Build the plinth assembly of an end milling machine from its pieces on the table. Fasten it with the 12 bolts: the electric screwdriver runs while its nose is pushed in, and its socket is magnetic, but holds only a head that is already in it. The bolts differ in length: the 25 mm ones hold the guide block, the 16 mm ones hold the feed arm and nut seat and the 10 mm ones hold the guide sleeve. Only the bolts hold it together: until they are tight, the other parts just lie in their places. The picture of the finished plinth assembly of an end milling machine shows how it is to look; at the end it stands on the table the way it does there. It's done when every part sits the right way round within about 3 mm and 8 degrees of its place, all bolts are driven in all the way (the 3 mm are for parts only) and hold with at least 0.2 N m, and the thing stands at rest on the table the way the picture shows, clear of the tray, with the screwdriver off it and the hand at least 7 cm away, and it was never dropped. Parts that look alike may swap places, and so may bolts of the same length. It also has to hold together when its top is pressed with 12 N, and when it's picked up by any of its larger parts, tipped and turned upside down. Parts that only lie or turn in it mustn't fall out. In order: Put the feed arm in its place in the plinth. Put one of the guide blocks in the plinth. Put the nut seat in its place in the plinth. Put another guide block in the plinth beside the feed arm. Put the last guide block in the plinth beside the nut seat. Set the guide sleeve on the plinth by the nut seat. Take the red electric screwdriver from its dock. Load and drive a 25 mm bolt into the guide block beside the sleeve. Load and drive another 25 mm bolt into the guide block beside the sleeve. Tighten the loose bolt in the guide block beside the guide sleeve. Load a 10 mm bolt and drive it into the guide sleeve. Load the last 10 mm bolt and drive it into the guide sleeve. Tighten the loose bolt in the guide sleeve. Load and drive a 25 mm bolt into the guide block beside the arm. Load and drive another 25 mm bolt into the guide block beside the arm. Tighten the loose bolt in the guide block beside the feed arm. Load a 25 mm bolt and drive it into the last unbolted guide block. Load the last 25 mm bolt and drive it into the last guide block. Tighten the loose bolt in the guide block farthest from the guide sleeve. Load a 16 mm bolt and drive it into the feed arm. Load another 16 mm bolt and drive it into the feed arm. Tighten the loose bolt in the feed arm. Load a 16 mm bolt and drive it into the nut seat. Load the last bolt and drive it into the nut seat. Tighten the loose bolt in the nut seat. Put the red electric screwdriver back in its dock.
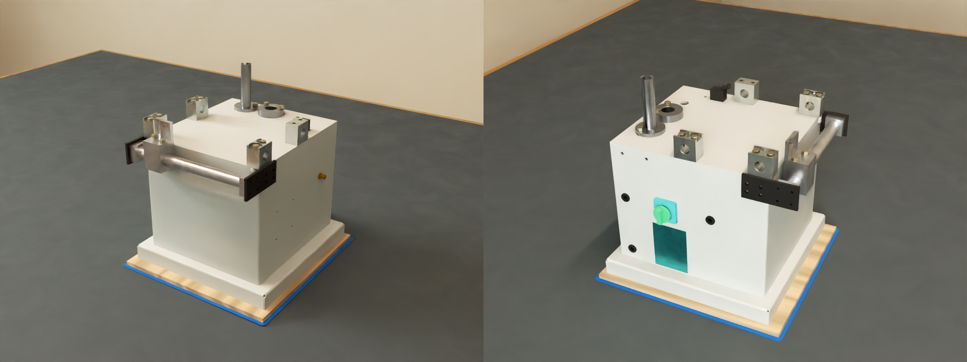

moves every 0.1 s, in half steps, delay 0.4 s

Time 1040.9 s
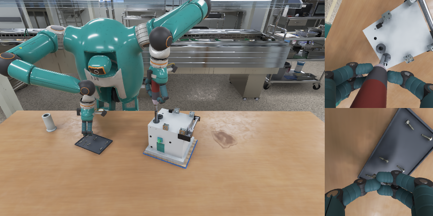C533 R411646418486599490518492402000t500494629i512504630m488504630e348563423 L494591405493599512554514417021t500520629i512483630m488479629e537515459

L500510500
L500498500
L500510500
L500506500
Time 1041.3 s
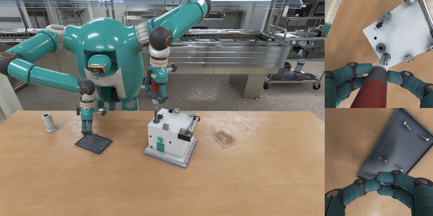C533 R410648419486599491518493402000t500494629i512504630m488504630e348564423 L494592405493599513554515417022t500520629i512483630m488479629e537515458

L500506500
L500506500
hold
hold
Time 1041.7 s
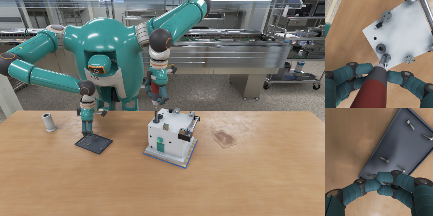C533 R411647418486599490518492402000t500494629i512504630m488504630e348563424 L493592405493599512554514417021t500520629i512483630m488479629e536514458

L501506502
L501508502
L500508500501500502500
L500508500
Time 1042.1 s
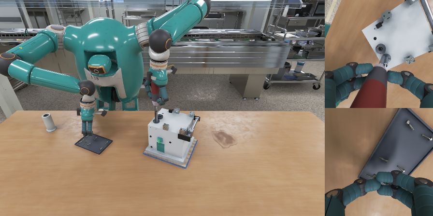C533 R411646418486599490518492402000t500494629i512504630m488504630e348563424 L494592405493599513554514417022t500520629i512483630m488479629e536514458

L501508502
hold
hold
hold
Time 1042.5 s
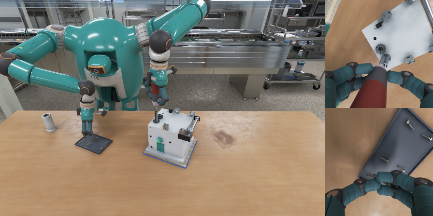C533 R411646418486599490518492402000t500494629i512504630m488504630e348563424 L494593405493599513554515417022t500520629i512483630m488479629e536515458

hold
L500508500
hold
hold
